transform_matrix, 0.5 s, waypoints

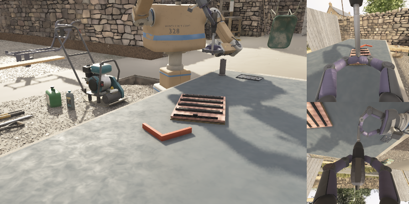R 529 -41 1117, 38 40 -83, -72 69 0, 22, tips 0 -19 146, 0 20 145. L 534 -40 962, 80 -59 0, -59 -80 1, 0, tips 0 7 129, 0 -6 130. Base. Camera 1824 -910 1196, -88 35 -33, 38 93 0
right matrix: -0.576 -0.723 0.382 0.529 -0.602 0.691 0.400 -0.041 -0.553 0.000 -0.833 1.117; gripper: 0.022; thumb: 0.000 -0.019 0.146; index: 0.000 0.020 0.145
left matrix: 0.005 -0.593 0.805 0.534 0.003 -0.805 -0.593 -0.040 1.000 0.006 -0.002 0.962; gripper: 0.000; thumb: 0.000 0.007 0.129; index: 0.000 -0.006 0.130
base: 0.000 0.000 0.000

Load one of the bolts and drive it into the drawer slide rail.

right matrix: -0.576 -0.723 0.382 0.528 -0.602 0.691 0.400 -0.041 -0.553 0.000 -0.833 1.117; gripper: 0.008; thumb: 0.000 0.013 0.129; index: 0.000 -0.025 0.116
left matrix: 0.005 -0.593 0.805 0.534 0.003 -0.805 -0.593 -0.040 1.000 0.005 -0.002 0.966; thumb: 0.000 0.004 0.127; index: 0.000 -0.001 0.126
